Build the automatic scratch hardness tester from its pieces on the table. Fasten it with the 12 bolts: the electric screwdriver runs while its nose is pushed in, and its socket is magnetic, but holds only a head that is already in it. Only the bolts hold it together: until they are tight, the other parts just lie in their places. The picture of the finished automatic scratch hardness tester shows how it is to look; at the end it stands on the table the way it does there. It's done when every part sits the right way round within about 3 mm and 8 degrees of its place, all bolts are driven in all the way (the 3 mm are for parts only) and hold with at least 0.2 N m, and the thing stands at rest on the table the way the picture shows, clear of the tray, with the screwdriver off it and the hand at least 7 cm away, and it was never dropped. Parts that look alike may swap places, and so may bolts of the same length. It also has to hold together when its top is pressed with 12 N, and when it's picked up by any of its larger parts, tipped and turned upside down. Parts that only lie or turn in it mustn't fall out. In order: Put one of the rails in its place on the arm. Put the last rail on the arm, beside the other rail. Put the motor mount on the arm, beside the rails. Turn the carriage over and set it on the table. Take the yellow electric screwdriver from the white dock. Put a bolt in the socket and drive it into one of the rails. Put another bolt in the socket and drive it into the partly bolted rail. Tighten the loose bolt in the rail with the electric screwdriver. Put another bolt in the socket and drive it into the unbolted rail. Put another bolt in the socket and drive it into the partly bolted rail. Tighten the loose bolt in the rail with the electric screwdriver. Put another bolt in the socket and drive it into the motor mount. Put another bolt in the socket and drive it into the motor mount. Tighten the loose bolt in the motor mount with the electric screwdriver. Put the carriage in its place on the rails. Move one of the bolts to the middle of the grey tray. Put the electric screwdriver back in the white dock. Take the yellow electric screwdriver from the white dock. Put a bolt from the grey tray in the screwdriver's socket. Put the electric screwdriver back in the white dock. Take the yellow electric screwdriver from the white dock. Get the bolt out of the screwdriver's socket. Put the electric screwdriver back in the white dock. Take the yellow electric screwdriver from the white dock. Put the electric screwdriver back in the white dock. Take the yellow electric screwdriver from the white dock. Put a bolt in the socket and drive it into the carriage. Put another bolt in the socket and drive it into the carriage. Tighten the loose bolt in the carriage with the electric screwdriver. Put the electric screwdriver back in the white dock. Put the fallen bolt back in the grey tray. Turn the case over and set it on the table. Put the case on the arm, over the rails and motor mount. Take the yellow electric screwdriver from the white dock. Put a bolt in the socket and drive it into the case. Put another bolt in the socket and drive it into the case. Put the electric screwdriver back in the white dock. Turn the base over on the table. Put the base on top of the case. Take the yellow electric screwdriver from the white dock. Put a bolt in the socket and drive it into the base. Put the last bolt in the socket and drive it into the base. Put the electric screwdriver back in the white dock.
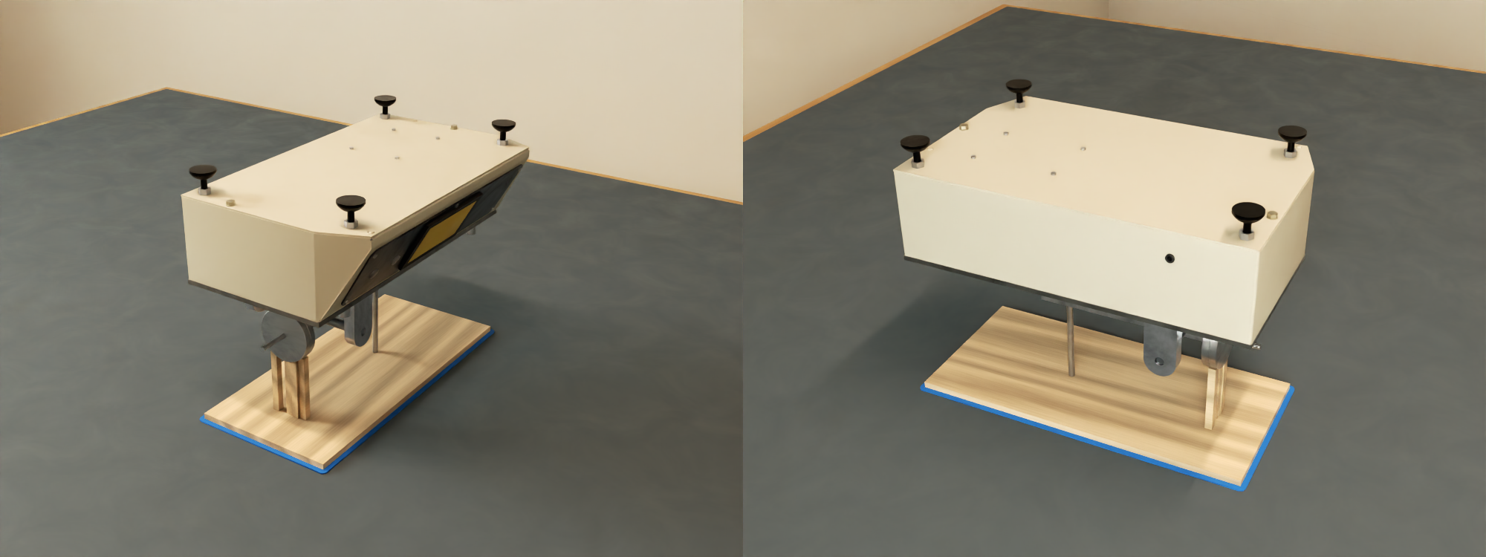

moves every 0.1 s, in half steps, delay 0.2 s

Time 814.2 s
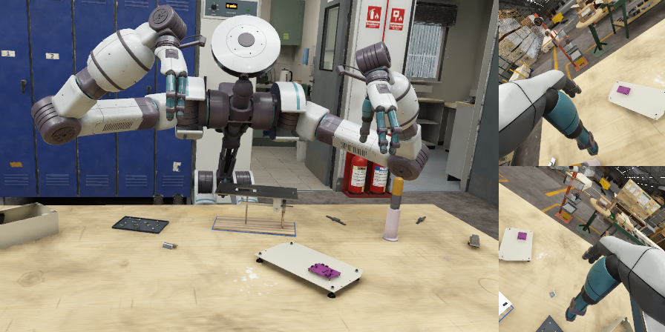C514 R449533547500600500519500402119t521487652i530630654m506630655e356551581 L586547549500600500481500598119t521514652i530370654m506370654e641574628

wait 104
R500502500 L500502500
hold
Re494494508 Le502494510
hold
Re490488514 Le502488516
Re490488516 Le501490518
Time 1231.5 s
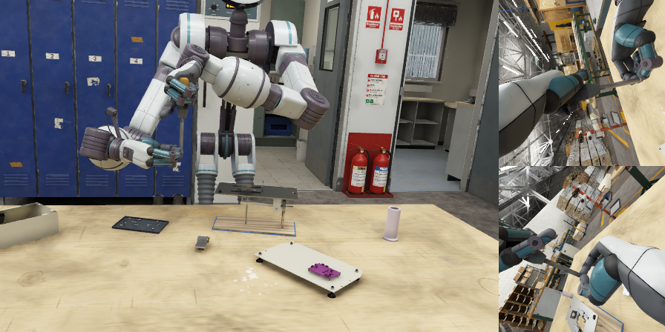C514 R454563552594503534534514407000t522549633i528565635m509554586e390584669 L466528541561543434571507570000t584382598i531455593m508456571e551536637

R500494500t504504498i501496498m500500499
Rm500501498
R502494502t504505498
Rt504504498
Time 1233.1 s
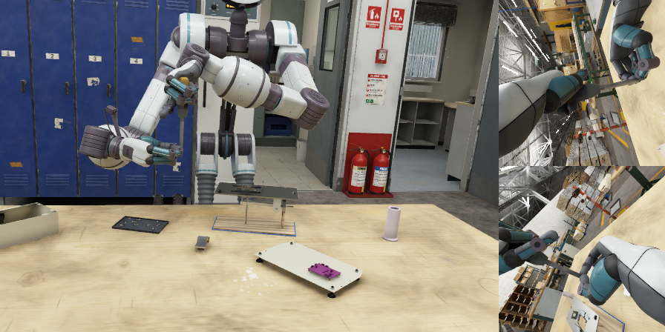C514 R454562552594503534534514407000t522550633i528566636m509555585e390584669 L466528541561543434571507570000t584382598i531456592m508456571e551536637

hold
hold
R502500500
R502502500m500500499
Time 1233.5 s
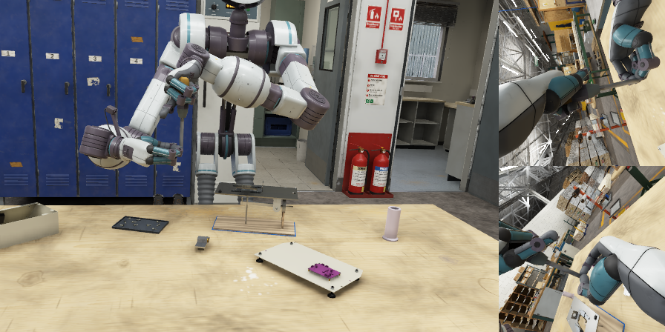C514 R454562552594502534534514407000t522550633i528566636m509555585e390584669 L466528541561543434571507570000t584382598i530456592m508456571e551536637

R502508500m500500498
R502514500m500500497
R504522501t503502499 L500504500
R504526501i501498499m500500499
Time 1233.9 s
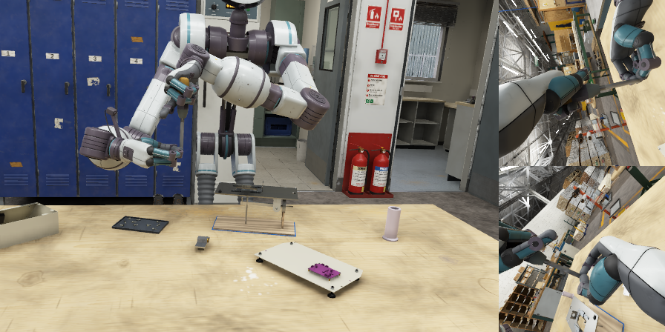C514 R454563552594502534534514407000t523550633i528565636m509555584e390584669 L466528541561543434571507570000t584382598i530456592m508456571e551536637

R502532502i500498499m500500501
R502530502t500501499i500499499m500500502
R500522502t499502499m500500503
R500514502i500499500
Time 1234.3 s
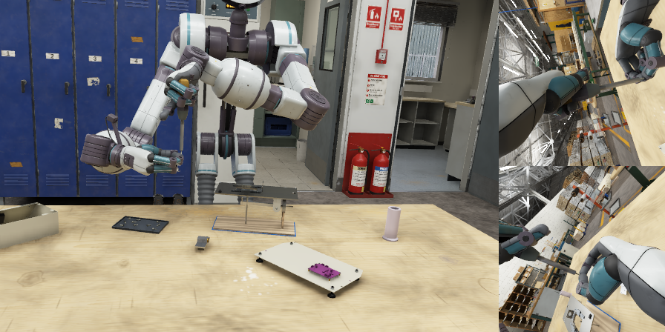C514 R455568552594503534534514407000t525550633i528564635m509555583e391585670 L466528540562542433571507570000t585382598i531456592m508456571e551537638

hold
Rm500500501
hold
Rm500499501
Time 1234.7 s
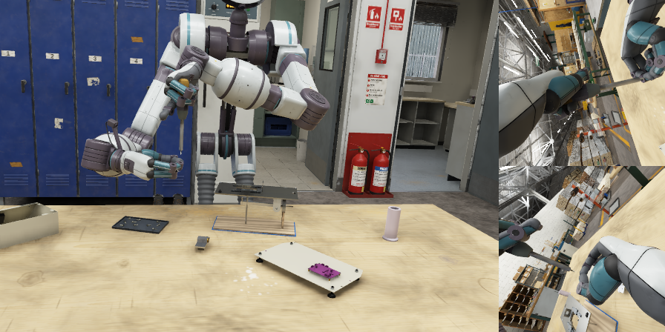C514 R455571552594503534534514407000t524550633i528564635m509555585e392586671 L466528541562542433571508570000t585382598i531456592m508456571e551537638

hold
Rm500500501
hold
hold
Rm500500501
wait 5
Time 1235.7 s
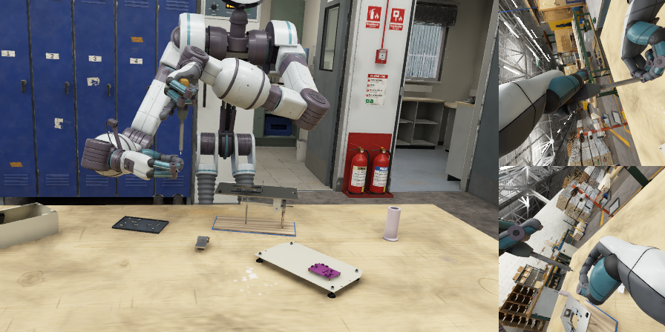C514 R455571552594503534534514407000t524550633i528564635m509554588e392586670 L466528541562542433571508570000t585382598i531456592m508456571e551537638

hold
hold
hold
hold
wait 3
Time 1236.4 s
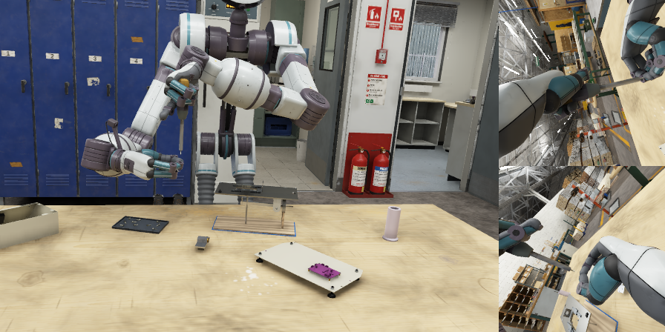C514 R455571552594503534534514407000t524550633i528564635m509554588e392586670 L466528541562542433571508570000t585382598i531456591m508456571e551537638

hold
hold
hold
hold
hold
Li501499494
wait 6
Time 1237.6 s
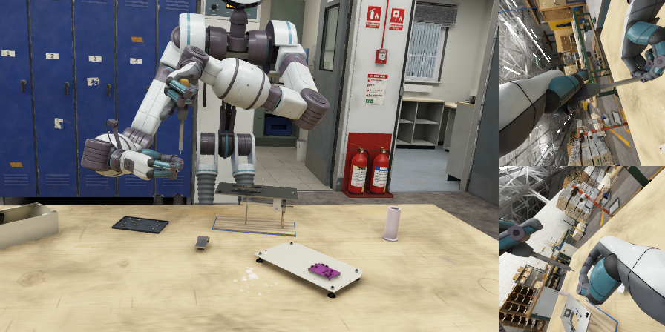C514 R455571552594503534534514407000t524550633i528564635m509554588e392586670 L466528541562542433571508570000t585382598i531456591m508456570e551537638

hold
hold
hold
hold
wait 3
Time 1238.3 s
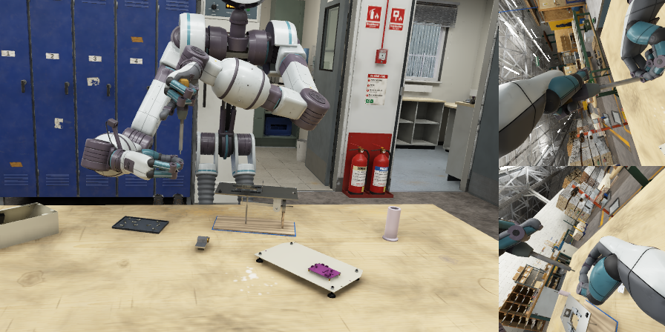C514 R455571552594503534534514407000t524550633i528564635m509554588e392586670 L466528541562542433571508570000t585382598i531456591m508456570e551537638

hold
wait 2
R500500500500498500500 L502500502
R493506503497496506500t500500499i500501500m500500501 L510502510
R485514505493492515500t500498500i500504500m499500503 L523506519
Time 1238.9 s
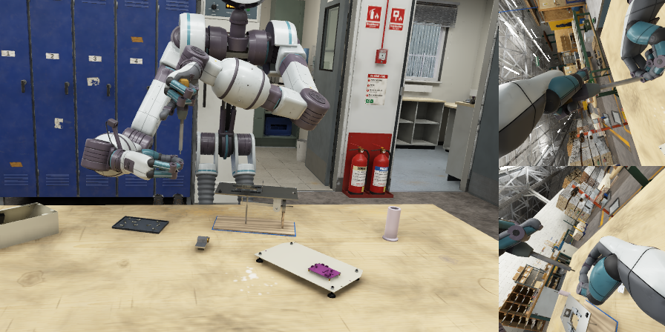C514 R455571552594503534534514407000t524550633i528564635m509554588e392586670 L466528541562542433571508570000t585382598i531456591m508456570e551537638

R471526511488488528500t500496500i499506500 L545514533e550516518
R460536517482482539500i499506500m500500503 L564520547
R455544522476478548500m500500503 L577526556
R453548523472476552500 L580528558e583528543
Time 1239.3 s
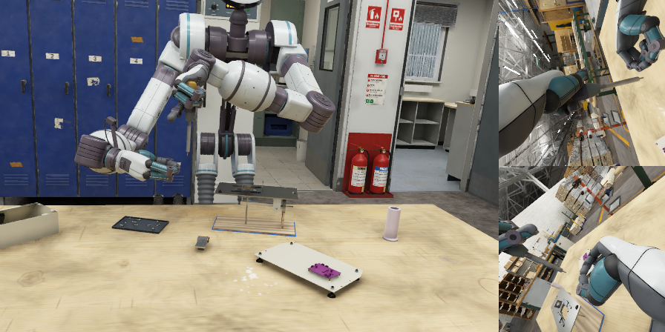C514 R450576554590518540538513409000t524547633i528568635m508554590e388583669 L472531546561542433571508570000t585382598i531456591m508455570e557539640

R453550523470476551500 L582528559
R452552525468476549500 L584526561
R454550528465476546500 L584528559e583520555
R453550530463476546500 L582526559
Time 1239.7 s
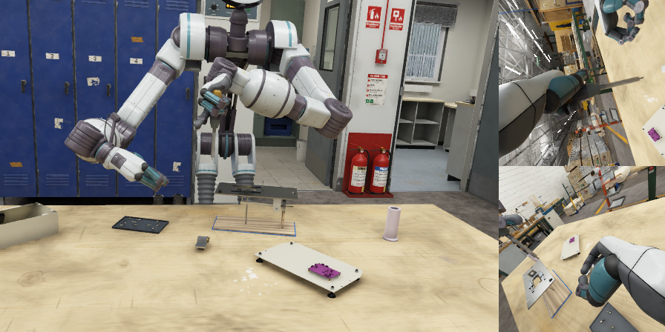C514 R440588559569557546549511413000t524546633i527571635m508554593e375575667 L489536558561542433571508569000t585382598i531456591m508455570e574545649

R455550532461476543500 L582526559i500499494
R455554532461474543500 L582526559e582510563
R453554532458474539500 L580530558
R455554532459474535500 L577536556
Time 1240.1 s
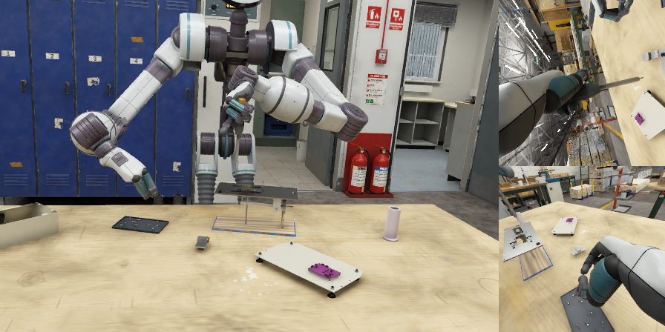C514 R429601565538586535561505421000t524546633i527571635m508554593e365571672 L506542570561542433571508570000t585382598i531456591m508455570e592549661

R457550530466470526500 L563546545e560508569
R464542526474468517500 L545552533
R475530515484472509500 L523550517
R484522509495480505500 L507542505
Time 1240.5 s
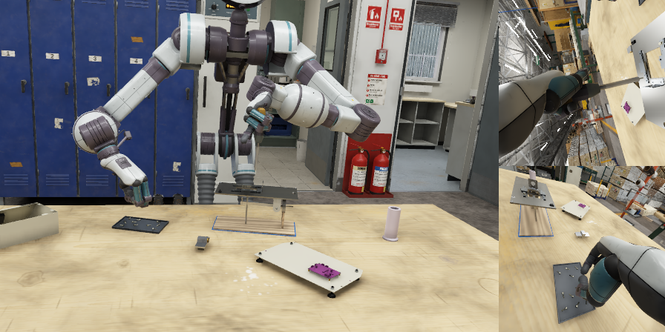C514 R418612571511598514576501434000t524546633i527571635m508554593e356570682 L521550581561542433571508570000t585382598i531456591m508455570e608551676

R492506500500488502500 L500520498i501499494
hold
L500500500
hold
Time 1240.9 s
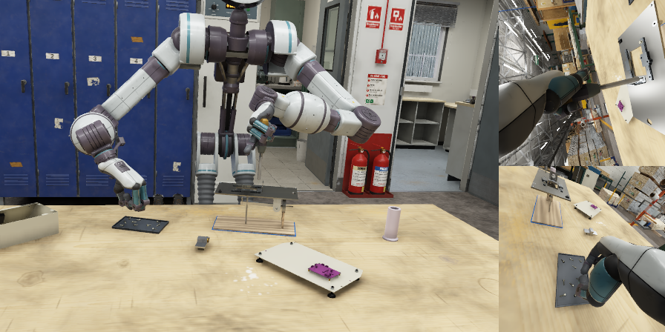C514 R415616572506599510583500445000t524546633i527571635m508554593e353568684 L523557582562542433571508570000t585382598i531456591m508455570e611553682

hold
hold
hold
hold
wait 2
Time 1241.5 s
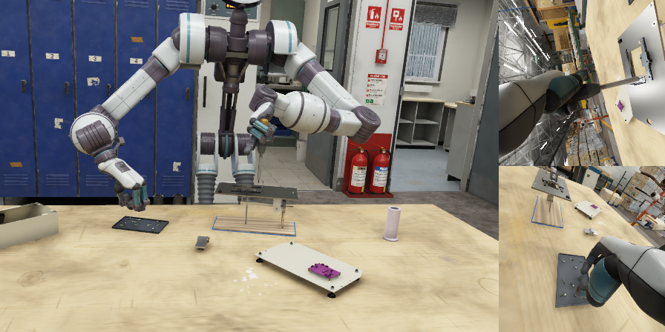C514 R415616572506599511583501445000t524546633i527571635m508554593e353568684 L523557582562542433571508570000t585382598i531456591m508455570e610553682

hold
hold
Li500499494
hold
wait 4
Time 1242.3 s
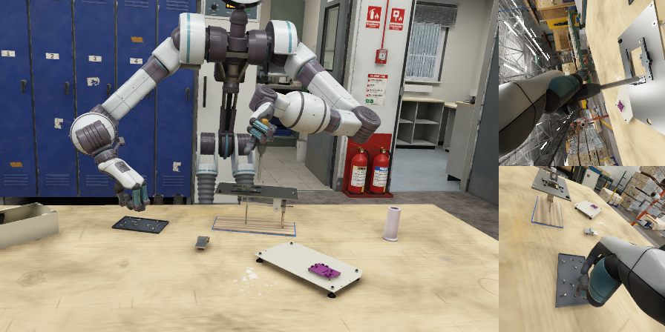C514 R415616572506599511583501445000t524546633i527571635m508554593e353568684 L523557582562542433571508570000t585382598i531456591m508455570e610553682

hold
hold
hold
hold
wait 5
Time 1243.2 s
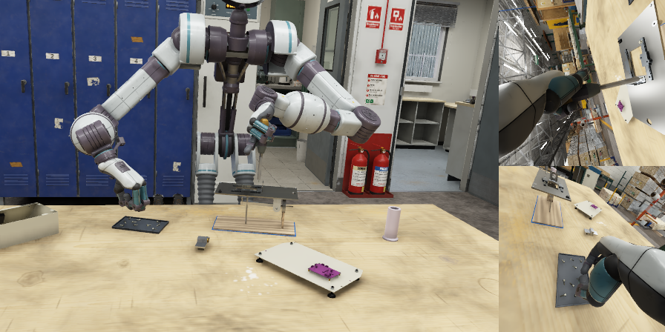C514 R415616572506599511583501445000t524546633i527571635m508554593e353568684 L523557582562542433571508570000t585382598i531456591m508455570e610553682

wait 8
Li501499494
hold
hold
hold
hold
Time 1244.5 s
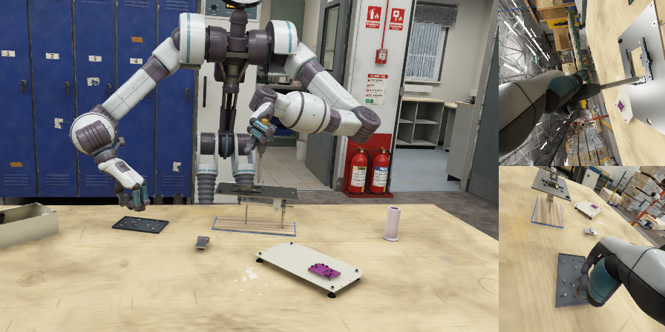C514 R415616572506599511583501445000t524546633i527571635m508554593e353568684 L523557582562542433571508570000t585382598i531457590m508455570e610553682

Li500499494
hold
hold
hold
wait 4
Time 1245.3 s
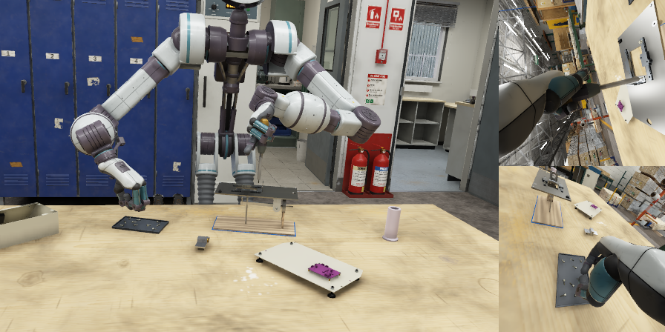C514 R415616572506599511583501445000t524546633i527571635m508554593e353568684 L523557582562542433571508570000t585382598i531457590m508455570e610553682

hold
hold
hold
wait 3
Li500499494
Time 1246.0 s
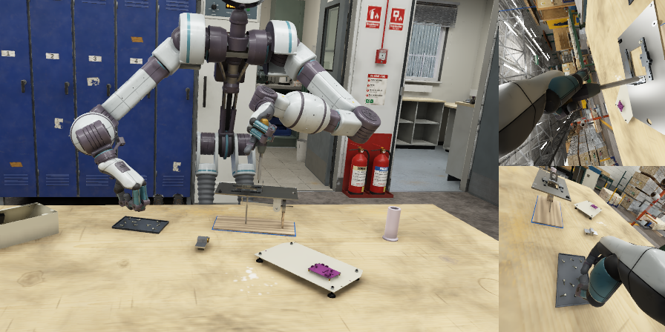C514 R415616572506599511583501445000t524546633i527571635m508554593e353568684 L523557582562542433571508570000t585382598i531457590m508455570e610553682

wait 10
L500500502
L498504500
L498508500502500500500
L500510500
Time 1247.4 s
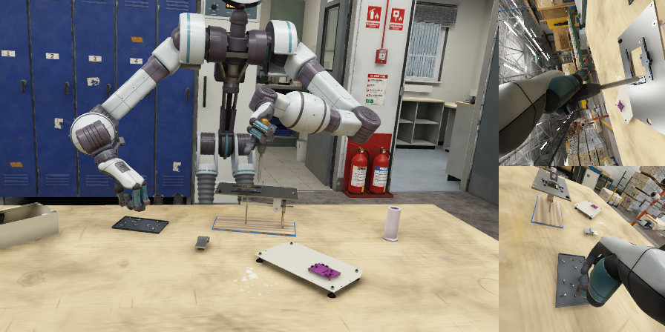C514 R415616572506599511583501445000t524546633i527571635m508554593e353568684 L523557582562542433571508570000t585382598i531457590m507455570e610553682

L500510502502500500500
L500510502e502498498
L500508502i501499494
hold
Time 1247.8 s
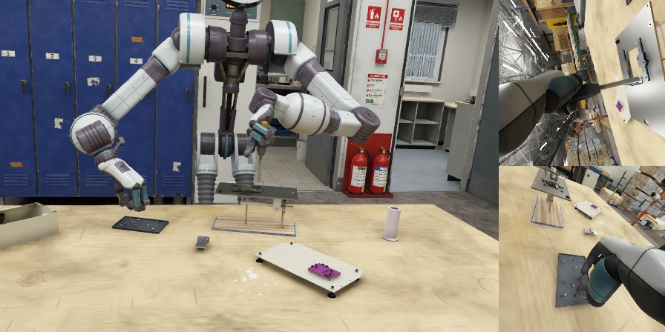C514 R415616572506599511583501445000t524546633i527571635m508554593e353568684 L523560582562542434571507570000t585382598i531457590m507455570e610554683

L500500502
L499500504
L498500502
L499500496
